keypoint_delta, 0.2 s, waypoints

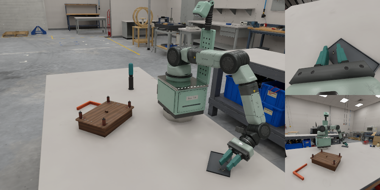R 358 625 773, -75 47 -46, -53 0 85, 28. Camera 659, 0 37 93, 100 -1 0

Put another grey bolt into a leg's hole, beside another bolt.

R499502500501501500501501500
